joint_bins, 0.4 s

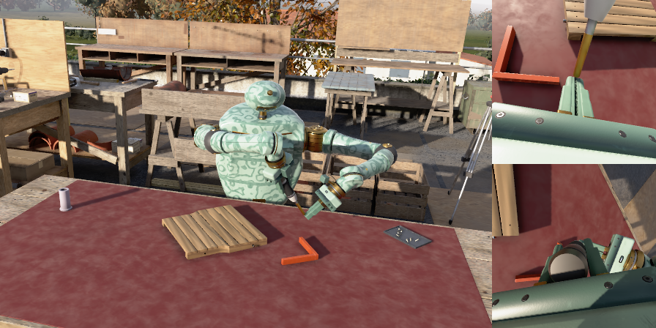R joints 121 -5 -85 41 -101 128 -38, 571 62 211, -38 31 -87, -62 62 49, 32. L joints 105 60 -91 107 134 -58 150, 558 157 94, 12 -72 -68, -99 -17 0, 2. Torso joints 148. Base. Camera 2092 -129 826, -94 3 -33, 2 100 3

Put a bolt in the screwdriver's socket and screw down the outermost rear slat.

128 128 128 128 128 128 128 0 128 128 128 128 128 129 128 39 128 128 128 128
